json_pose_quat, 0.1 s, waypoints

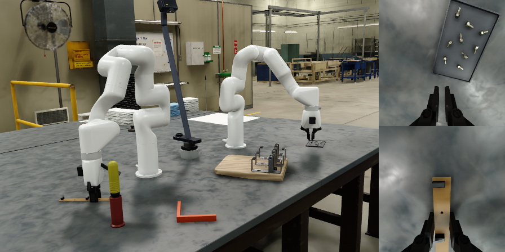R 154 -665 25, 0 0 -100, 67 -74 0, 26. L 416 572 68, 0 -1 -100, 83 56 0, 11. Camera 1361 -1286 538, -71 68 -19, 69 72 -4
{"right": {"position": [0.154, -0.665, 0.025], "rotation": [0.000, 0.934, 0.357, 0.000], "gripper": 0.026}, "left": {"position": [0.416, 0.572, 0.068], "rotation": [0.002, 0.469, 0.883, -0.002], "gripper": 0.011}}

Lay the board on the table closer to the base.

{"right": {"rotation": [-0.001, 0.933, 0.360, 0.003], "gripper": 0.000}, "left": {"position": [0.413, 0.603, 0.059], "rotation": [0.001, 0.409, 0.912, 0.004]}}
